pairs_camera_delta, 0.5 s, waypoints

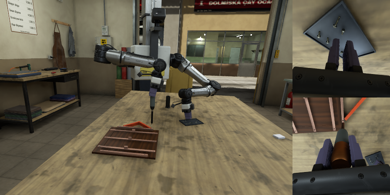R 37 -23 1005, -22 94 25, 2 -25 97, 30. L 306 141 1214, 17 97 14, 49 -21 84, 12. Base. Camera 1235, 2 -97 -25

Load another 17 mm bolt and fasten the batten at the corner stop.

R: position x=-4 y=+8 z=+1 grip=-30 | L: position x=+0 y=+0 z=+0 | base forward=+0 left=+0 turn_left=+0.0
